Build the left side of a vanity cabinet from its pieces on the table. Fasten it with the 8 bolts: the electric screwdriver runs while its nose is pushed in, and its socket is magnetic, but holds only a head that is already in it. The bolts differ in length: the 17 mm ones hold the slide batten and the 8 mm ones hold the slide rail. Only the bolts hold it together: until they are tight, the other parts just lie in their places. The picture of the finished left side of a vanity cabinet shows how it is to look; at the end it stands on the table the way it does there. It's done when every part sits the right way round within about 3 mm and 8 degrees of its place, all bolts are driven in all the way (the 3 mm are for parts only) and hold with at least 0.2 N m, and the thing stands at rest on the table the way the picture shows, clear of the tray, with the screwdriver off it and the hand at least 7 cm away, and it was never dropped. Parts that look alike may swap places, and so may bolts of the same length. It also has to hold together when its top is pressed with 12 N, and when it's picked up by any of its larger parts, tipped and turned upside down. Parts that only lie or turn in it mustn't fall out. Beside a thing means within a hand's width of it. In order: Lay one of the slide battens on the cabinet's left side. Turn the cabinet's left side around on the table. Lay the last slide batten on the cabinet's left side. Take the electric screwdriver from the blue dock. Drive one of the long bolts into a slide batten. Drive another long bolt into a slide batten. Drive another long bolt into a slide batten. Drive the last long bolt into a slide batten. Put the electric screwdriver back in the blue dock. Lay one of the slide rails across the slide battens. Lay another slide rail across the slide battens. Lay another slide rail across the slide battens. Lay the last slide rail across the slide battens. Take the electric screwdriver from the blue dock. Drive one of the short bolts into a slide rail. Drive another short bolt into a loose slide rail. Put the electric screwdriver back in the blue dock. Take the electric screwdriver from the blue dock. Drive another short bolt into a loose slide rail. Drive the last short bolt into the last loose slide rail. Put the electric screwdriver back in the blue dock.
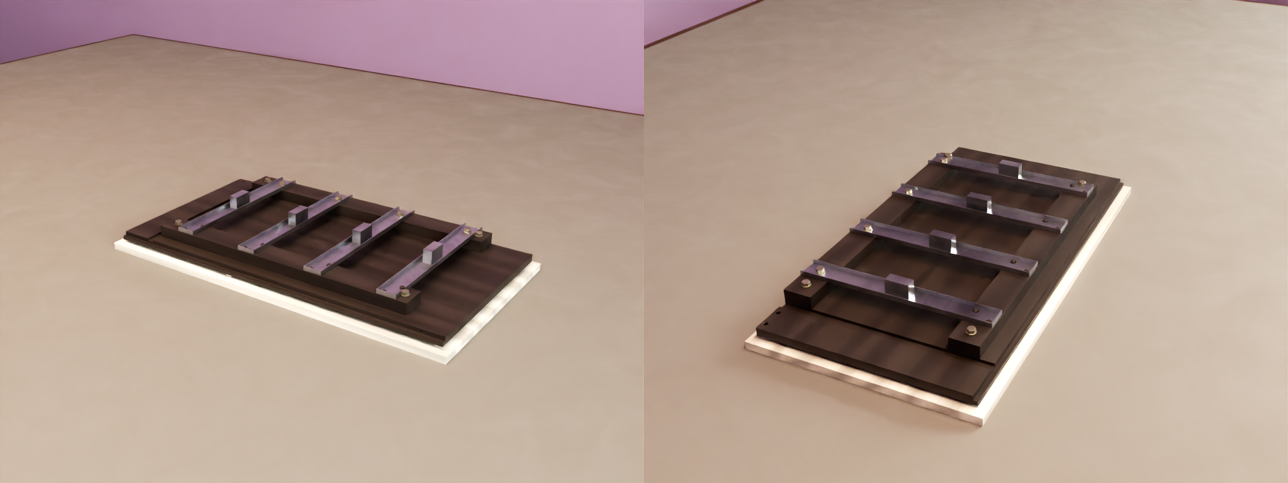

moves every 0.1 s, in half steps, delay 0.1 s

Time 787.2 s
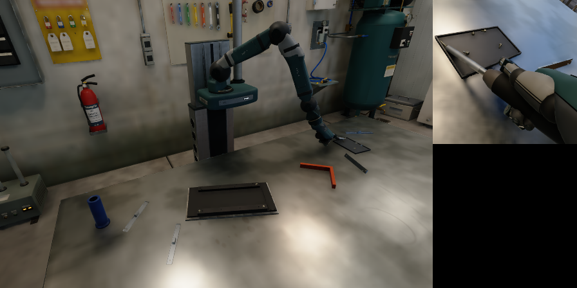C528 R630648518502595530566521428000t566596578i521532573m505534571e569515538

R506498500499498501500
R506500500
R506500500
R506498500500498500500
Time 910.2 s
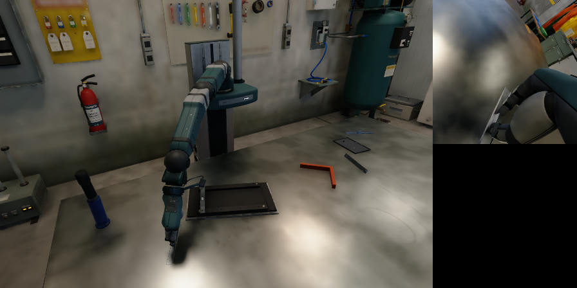C528 R461645375486599498495497400006t516532623i516561624m507545563e484564486

hold
hold
hold
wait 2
R501498501
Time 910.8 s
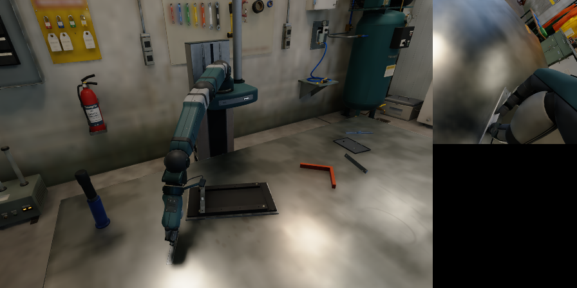C528 R461645375486599498495497400006t515532623i516561624m507545563e484564486

hold
Rt501507499
hold
hold
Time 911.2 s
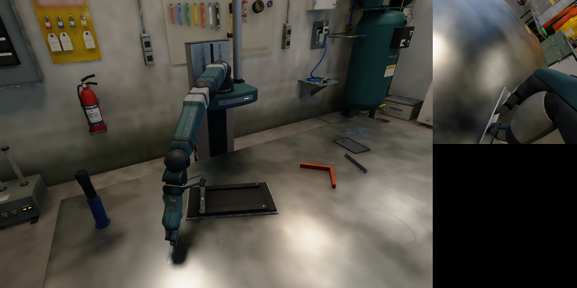C528 R461645375486599498495497400006t516532624i516561624m507545563e484563486

Rt501508498
Ri501492498
hold
hold
Rt501509498
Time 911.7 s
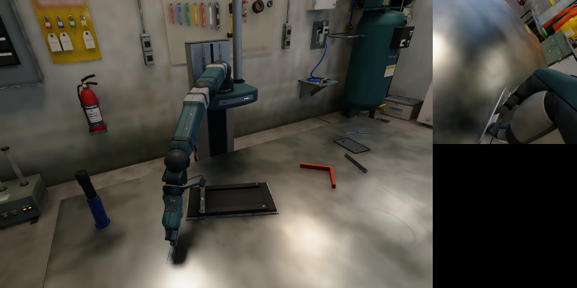C528 R461645375486599498495497400006t516532624i516561625m507545563e484563486

R500496500
R500478500
R500454503
R504430510i501491497
